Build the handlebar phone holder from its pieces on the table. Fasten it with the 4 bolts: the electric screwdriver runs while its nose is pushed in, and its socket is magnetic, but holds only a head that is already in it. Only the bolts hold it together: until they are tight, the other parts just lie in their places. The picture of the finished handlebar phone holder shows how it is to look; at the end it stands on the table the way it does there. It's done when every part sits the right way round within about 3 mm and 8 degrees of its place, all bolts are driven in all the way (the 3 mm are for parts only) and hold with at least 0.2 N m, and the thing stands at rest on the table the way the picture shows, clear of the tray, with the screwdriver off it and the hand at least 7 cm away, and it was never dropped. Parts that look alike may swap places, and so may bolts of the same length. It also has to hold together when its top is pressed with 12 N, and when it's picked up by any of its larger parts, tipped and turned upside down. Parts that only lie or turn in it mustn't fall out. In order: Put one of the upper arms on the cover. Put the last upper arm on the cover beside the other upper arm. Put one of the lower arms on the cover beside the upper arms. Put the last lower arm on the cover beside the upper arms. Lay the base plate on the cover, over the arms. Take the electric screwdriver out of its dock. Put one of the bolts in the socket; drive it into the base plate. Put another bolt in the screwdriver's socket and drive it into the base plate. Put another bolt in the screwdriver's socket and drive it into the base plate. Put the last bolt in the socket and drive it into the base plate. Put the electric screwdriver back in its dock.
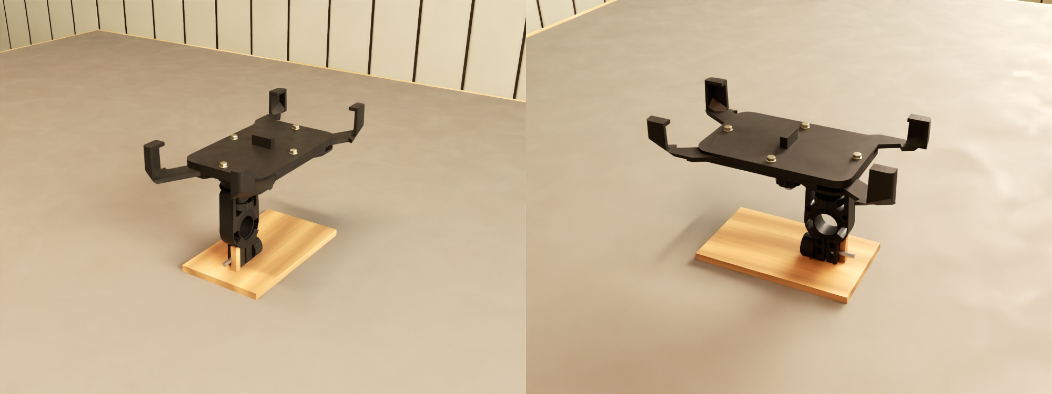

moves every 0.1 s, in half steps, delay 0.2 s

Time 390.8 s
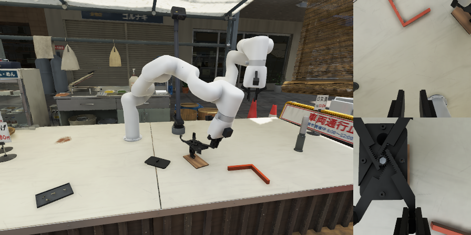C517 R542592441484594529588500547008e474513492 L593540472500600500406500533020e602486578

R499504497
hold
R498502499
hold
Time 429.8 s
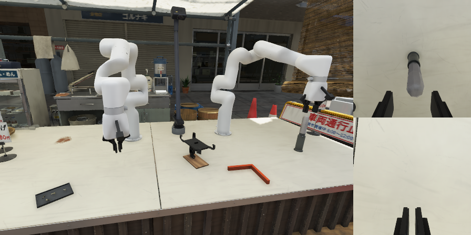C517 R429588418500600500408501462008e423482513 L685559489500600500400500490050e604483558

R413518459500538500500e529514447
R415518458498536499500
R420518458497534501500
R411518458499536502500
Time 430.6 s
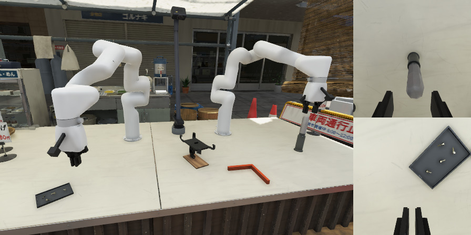C517 R393596401500600500401500515008e430492489 L685560489500600500400500490050e604483558

R464506482497514501500
R480504490500508500500
R491502494500504500500
hold
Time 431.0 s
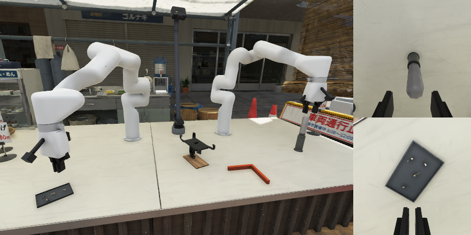C517 R383598396500600500404500528008e429495483 L685560489500600500400500490050e604483558

hold
hold
hold
hold
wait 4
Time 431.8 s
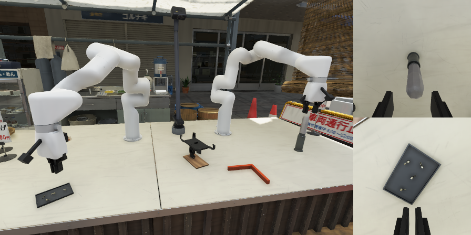C517 R382598396500600500404500529008e429496482 L685560489500600500400500490050e604483558

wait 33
L499502502
L499508504500506500500
L496514505500512500494
L495522507500518500500
L495528507500518500500
L495534507500518500500
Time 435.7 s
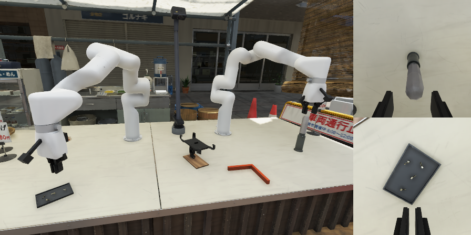C517 R382598396500600500404500529008e429496482 L685562490500600500400500496048e604483558

L496534505500512500500
L497534503500506500500
L500532500
L502532501
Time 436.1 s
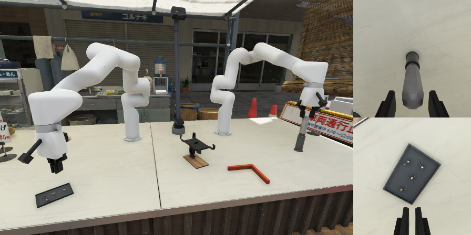C517 R382598396500600500404500529008e429496482 L683569491500600500400500507044e605484560

L500528500
L498526499
L500524500
L500516500
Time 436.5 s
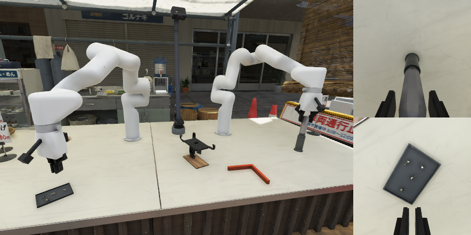C517 R382598396500600500404500529008e429496482 L683575491500600500400500507044e608485561

L502508501
L500504500
hold
hold
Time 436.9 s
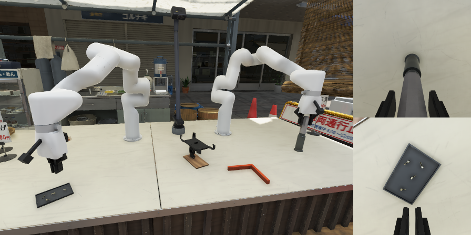C517 R382598396500600500404500529008e429496482 L684578491500600500400500507044e610485562

L501500498500500500460
L501500498500500500460
L500500500500500500460
L499500502500500500461
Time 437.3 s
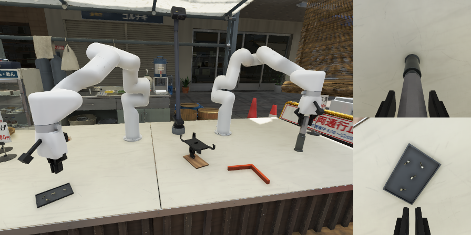C517 R382598396500600500404500529008e429496482 L684578491500600500400500507038e610485562

hold
hold
hold
hold
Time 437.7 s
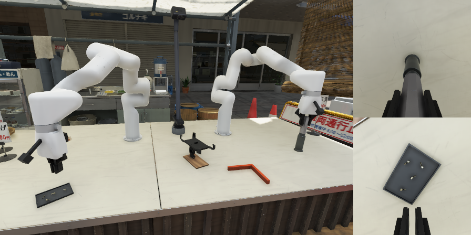C517 R382598396500600500404500529008e429496482 L684578491500600500400500507030e609485562

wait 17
R500500500500498500500 L500500500
R500502500500492500500 L500498500
R500506500500482500500 L500494500
R500512500500470500500 L500486500
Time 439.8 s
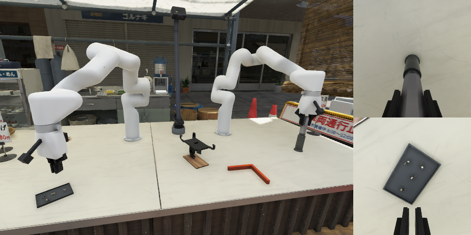C517 R382598396500600500404500528008e429496482 L684578491500600500400500507030e610485562

R500516500498458499500 L500476500
R502522501499444497500e494504493 L500458500e478492489
R500522500499434497500 L502444501
R501524498498430499500 L501430498
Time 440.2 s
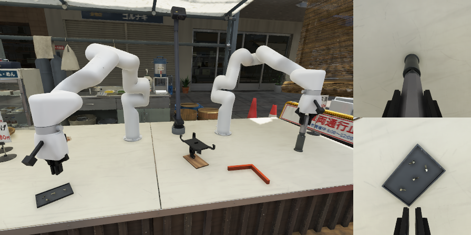C517 R382601396501600499400501503008e428496482 L683575491500600500400500507030e607484561

R501524498498430499500 L498424499
R502528501498430499500 L501416498
R502526501498430499500 L500420500
R500526500498430499500 L501428498
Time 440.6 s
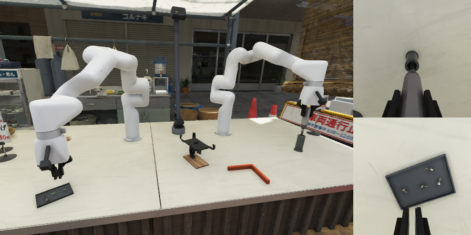C517 R383606396502600499411501454008e425497480 L683561491500600500400500507030e602483559

R501522498498436499500 L501444498
R500520500498446499500 L500464500
R502516501498456499500 L502476501
R501510503498472499500
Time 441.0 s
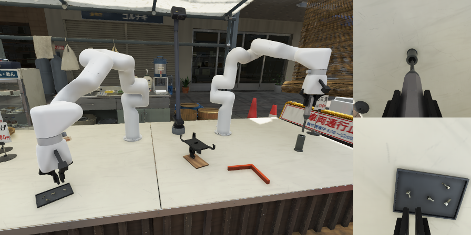C517 R383611396503600499443501418008e421498479 L683548491500600500400500508030e602483560

R501504498498484499500
R498502499498492499500
R500502500
hold
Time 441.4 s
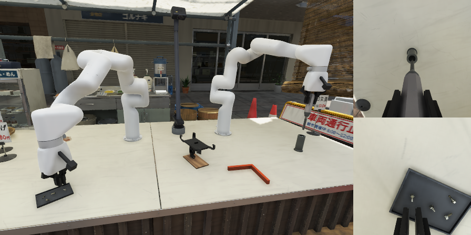C517 R383613396503600498460500408008e420498479 L684546491500600500400500507030e601483559

hold
hold
hold
hold
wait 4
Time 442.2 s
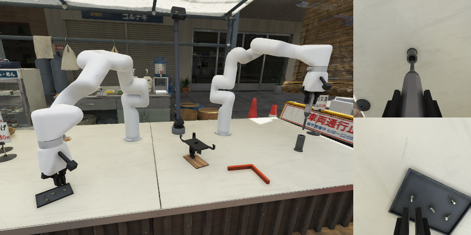C517 R383613396504600498461500408008e420498479 L684546491500600500400500507030e601483559

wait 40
R502504501502502505500
R503508499503504508500
R507514498505504510500
R503516499506504513500
R505516498505502510500
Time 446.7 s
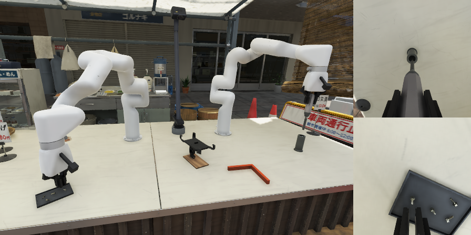C517 R383614396499600500458500409008e422499478 L684546491500600500400500507030e601483559

R503514499
R498508499501502503500
R501508498
R503506499
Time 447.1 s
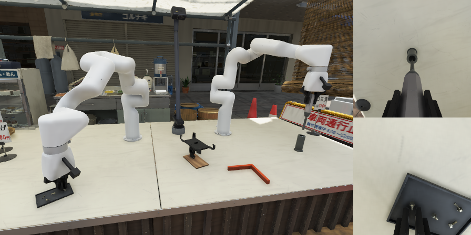C517 R384617395494600503457500410008e424501476 L684546491500600500400500507030e601483559

R500502500
hold
R500502500
hold
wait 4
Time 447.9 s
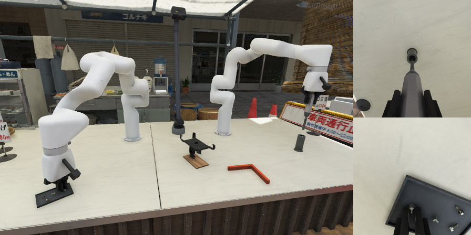C517 R384618395494600503457500410008e424501475 L684546491500600500400500507030e601483559

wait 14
R500502500500500500495
hold
hold
hold
R502502501500500500494
R502496501
hold
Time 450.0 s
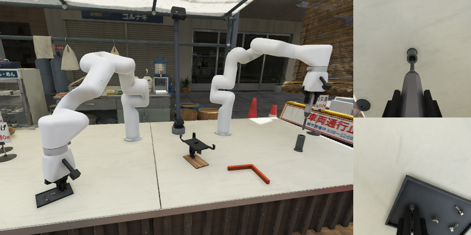C517 R384618395494600503457500410002e424501475 L684546491500600500400500507030e601483559

R498502499
hold
hold
R500502500
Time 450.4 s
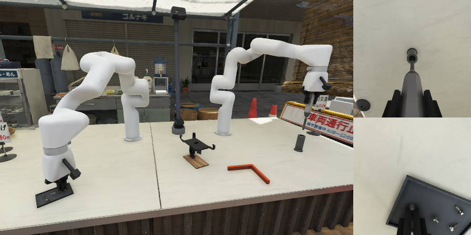C517 R384618395494600503457500410002e424501475 L684546491500600500400500507030e601483559

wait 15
R500498500 L494498500
R500494500 L486498497499500502500
R502482501 L471498493499500504500
R506470502e507488514 L453496488499500508500
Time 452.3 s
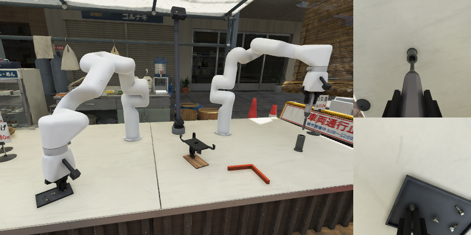C517 R384618395494600503457500410002e424501475 L683546491500600500400500507030e602483561

R515462506501498496500 L432494482498500510500
R530460512501494492500 L415496475497500512500
R547460518502492490500 L405494473497498512500
R564466523503490486500 L401496472499498514500
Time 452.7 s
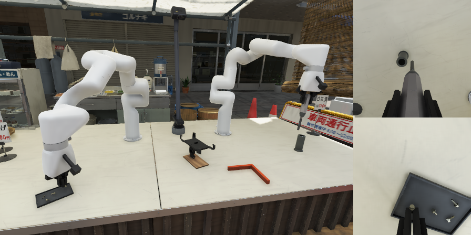C517 R386612396496600503458501409002e425497480 L671546488494600498400495507030e602484568

R579472529503490482500 L400496469499500514500
R583476535502490479500 L398496470498500516500e506508524
R587478536502488479500 L401494474498498516500
R592480539502486477500 L399494473498498516500
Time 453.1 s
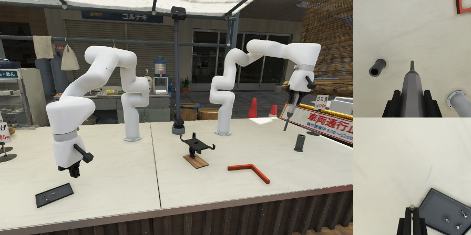C517 R400604402506600504465506407002e425491489 L650545481485599497401485507030e603485574

R591478536502486477500 L397496472499500514500
R593478537502486477500 L400496471497500514500
R595476537500488478500 L400496471497498514500e508506512
R593476537500488478500 L398496470497498514500
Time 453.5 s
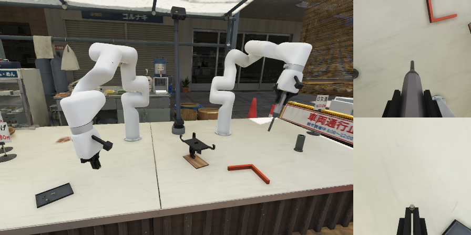C517 R419600410521598507476512404002e425487497 L629545476475597496403475506030e603486577

R589480535498488478500 L401494472497500514500
R591480536499488476500 L399494473498500516500
R591478536499488476500 L401494474499498514500
R592478534498488478500 L401496474497498514500
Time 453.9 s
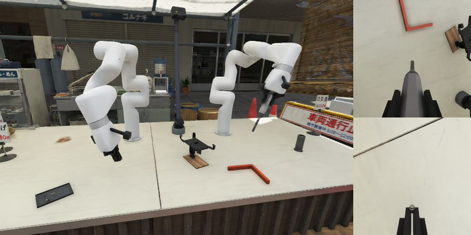C517 R439595417535593508486514402002e425484504 L607544470465594494406466506030e604486577

R588480533497488480500 L403496473497500514500
R589478535498488478500 L401496472496500516500e505498487
R590478538496490477500 L400496471498498516500
R590476538494490476500 L400496469497498514500
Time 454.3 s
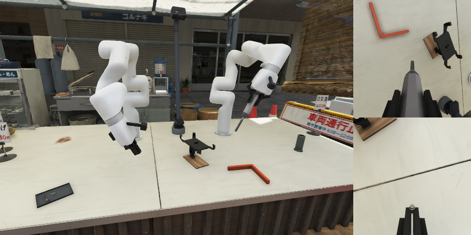C517 R458591425549587511498514401002e425483510 L586543464456590492410456506030e604486575

R589478535496490477500 L405496469497498514500
R592478534496490477500 L404494471497498514500
R590480538494490476500 L411494474497500514500
R591476536492490476500 L423494476497500512500
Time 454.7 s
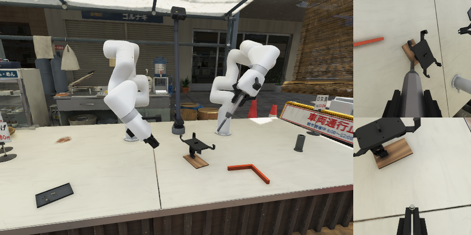C517 R478586432561578512507510401002e426482514 L565543458447584490415448505030e602484570

R588476533494492478500 L445498481498498510500
R580482532495494481500 L466496489
R571486528496494483500 L483496493
R563490525497494486500 L491496494
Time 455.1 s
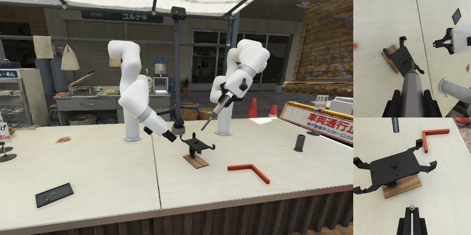C517 R496582440572568514515504401002e427482516 L550543454441580489419442506030e600483565

R553494519497496490500 L500498496499500502500
R541500512
R535504509499500497500
R530506505 L502498501
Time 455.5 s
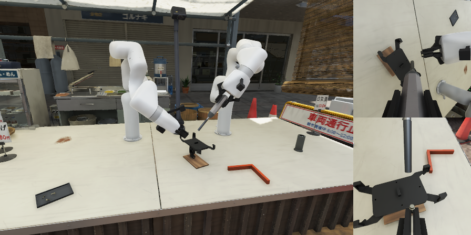C517 R509580445577562515519500402002e429482515 L549542453441580489419441506030e600483565

R526506506
R522504504
R516504504
R511502500
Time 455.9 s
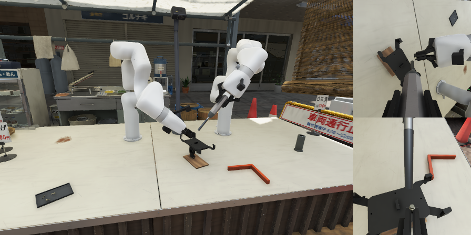C517 R515581446578561515519500402002e430482514 L549542453441580489419441506030e600483565

R506500500
hold
hold
hold
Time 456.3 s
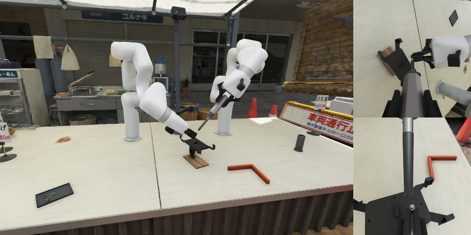C517 R517581446578561515519500402002e431482513 L549542453441580489419441506030e600483565

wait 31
L500500500
L497506497499500502500
L495510496
L497512497
L497506497
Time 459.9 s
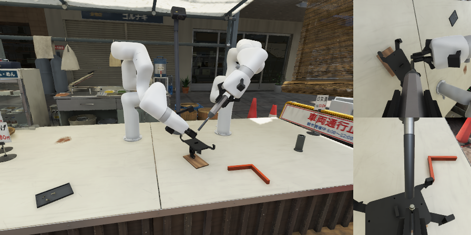C517 R517581446578561515519500402002e431482513 L548543453441580489420441506030e599483564

L496506499
L496504500
L497502501
L497500501
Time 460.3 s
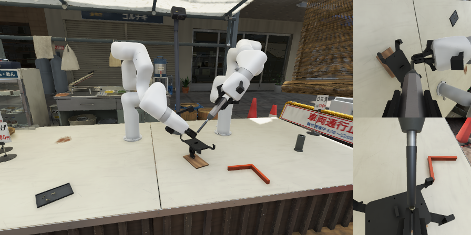C517 R517581446578561515519500402002e431482513 L548545452440580489420441506030e599483564

R500498500 L496498500
L496498500500500500500
L492496499501500498500
L490494498502498494500
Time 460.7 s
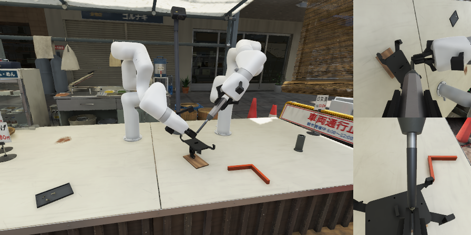C517 R517581446578561515519500402002e431482513 L547545452440580489420441506030e599483564

L484488498508492490500
L478486496511486487500
L476484495514480486500
L476486495516476487500
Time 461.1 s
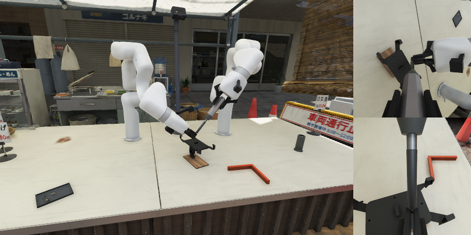C517 R517581446578561515519500402002e431482513 L544544452446584489416446500030e596482562

L480488496517474490500
L482490497516472491500
L488492497517468496500
L492496499515470500500
